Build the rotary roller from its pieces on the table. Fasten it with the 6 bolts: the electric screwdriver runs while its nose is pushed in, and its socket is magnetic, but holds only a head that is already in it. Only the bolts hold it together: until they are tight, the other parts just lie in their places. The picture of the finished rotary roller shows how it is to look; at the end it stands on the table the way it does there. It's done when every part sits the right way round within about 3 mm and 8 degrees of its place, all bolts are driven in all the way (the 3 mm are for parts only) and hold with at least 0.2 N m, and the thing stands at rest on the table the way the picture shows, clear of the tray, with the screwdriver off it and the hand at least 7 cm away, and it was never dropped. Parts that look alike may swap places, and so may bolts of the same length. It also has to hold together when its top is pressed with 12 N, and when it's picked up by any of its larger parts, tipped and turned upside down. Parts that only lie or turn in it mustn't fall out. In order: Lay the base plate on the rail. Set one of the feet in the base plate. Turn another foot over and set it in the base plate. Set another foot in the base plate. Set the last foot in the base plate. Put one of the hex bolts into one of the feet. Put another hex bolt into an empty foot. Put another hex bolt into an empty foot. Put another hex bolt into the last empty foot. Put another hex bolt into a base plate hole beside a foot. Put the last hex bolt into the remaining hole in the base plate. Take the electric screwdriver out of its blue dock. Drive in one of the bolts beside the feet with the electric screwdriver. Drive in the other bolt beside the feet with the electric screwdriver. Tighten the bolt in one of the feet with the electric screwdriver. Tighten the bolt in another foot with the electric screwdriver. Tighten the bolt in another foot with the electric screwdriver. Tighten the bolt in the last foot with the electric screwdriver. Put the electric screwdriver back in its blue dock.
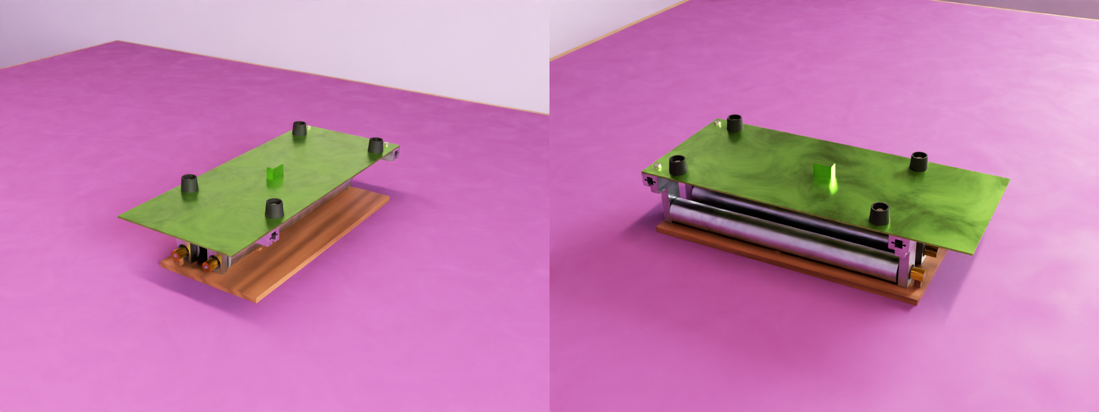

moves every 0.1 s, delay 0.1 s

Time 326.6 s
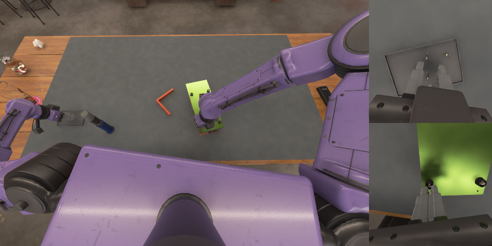C569 R521658306500600501593499536005e572538296 L336676330512595529593500462027e368591248

hold
R500500500
R499501500
hold
R499502500
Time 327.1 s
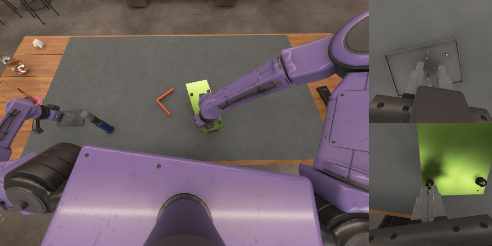C569 R521658306500600501593500536005e573538296 L336676330512595529593500462027e368591248

hold
hold
hold
hold
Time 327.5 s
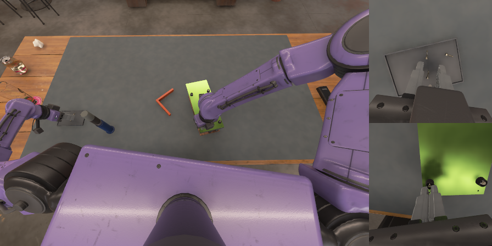C569 R520658306500600501593499536005e572538296 L336676330512595529593500462027e368591248

hold
hold
hold
hold
hold
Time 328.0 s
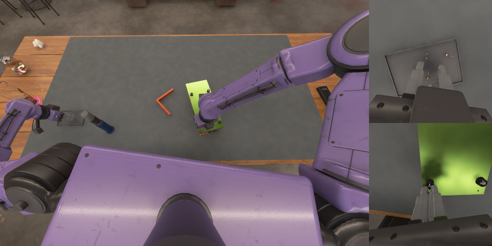C569 R520658306500600501593499536005e572538296 L336676330512595529593500462027e368591248

R500500501
R500499501e505502499
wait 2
R500500500
R500501500
